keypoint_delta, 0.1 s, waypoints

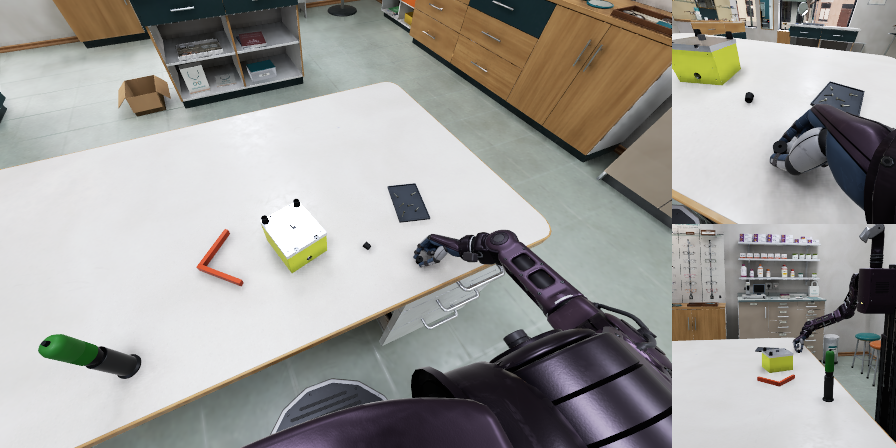R 224 652 355, -55 80 -24, -39 0 92, 5, tips 13 27 104, 13 52 105, 6 38 54, -8 35 49, -18 34 44. Base. Head -18 54. Camera 1425, 0 81 59, 100 0 0

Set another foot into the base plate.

R480484491537526522541526513t501508498i501492498m500500500r500500500l500500500 B500499500
